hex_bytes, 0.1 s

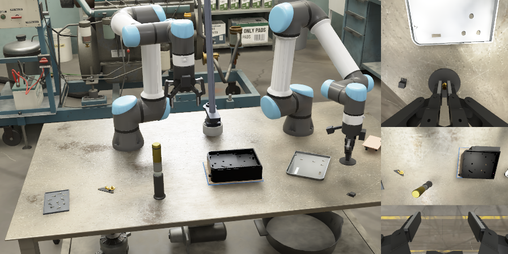R -36 662 1610, 0 100 0, 99 0 14, 85. L 614 945 1709, 1 100 1, 43 -1 90, 8. Camera 1045, -1 43 90, 100 3 0

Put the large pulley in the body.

8008018008008008000089037B17E080080A7B0FF3
